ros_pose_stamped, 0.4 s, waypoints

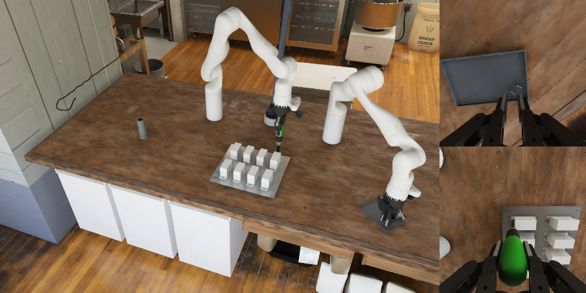R 326 106 195, 0 1 -100, 100 -2 0, 34. L 573 607 46, 0 0 -100, 73 69 0, 17. Camera 1689 368 1190, -72 -30 -62, -36 93 -3
right_pose: {position: {x: 0.3262, y: 0.1065, z: 0.1947}, orientation: {x: -0.716, y: -0.699, z: -0.002, w: 0.003}}
right_gripper: {position: 0.0343}
left_pose: {position: {x: 0.5728, y: 0.6075, z: 0.0460}, orientation: {x: -0.396, y: -0.918, z: 0.000, w: 0.001}}
left_gripper: {position: 0.0170}

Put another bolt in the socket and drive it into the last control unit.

right_pose: {position: {x: 0.3265, y: 0.1066, z: 0.1895}, orientation: {x: -0.716, y: -0.698, z: -0.003, w: 0.003}}
right_gripper: {position: 0.0245}
left_pose: {position: {x: 0.5728, y: 0.6075, z: 0.0400}, orientation: {x: -0.396, y: -0.918, z: 0.000, w: 0.001}}
